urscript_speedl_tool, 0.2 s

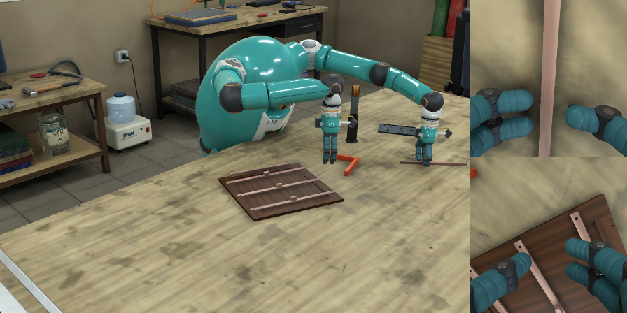R 289 693 1539, 0 100 0, -3 0 -100, 29, tips 0 -24 145, 12 22 147, -12 22 147. L 671 808 1727, 0 100 1, -10 0 -99, 24, tips 0 21 130, 12 -20 130, -12 -20 131. Base. Camera 813, 0 41 91, 100 1 0

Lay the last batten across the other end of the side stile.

speedl(in_tool([0.000, 0.000, 0.000, 0.00, 0.00, 0.00]), a=5) # right
rq_move(197) # right
set_thumb([0.000, 0.000, 0.000]) # right
set_index([0.000, 0.000, 0.000]) # right
set_middle([0.000, 0.000, 0.000]) # right
speedl(in_tool([0.004, 0.001, 0.028, 0.00, 0.00, 0.00]), a=5) # left
rq_move(206) # left
set_thumb([0.000, 0.000, 0.000]) # left
set_index([0.000, 0.000, 0.000]) # left
set_middle([0.000, 0.000, 0.000]) # left
set_base([0.000, 0.000, 0.00])
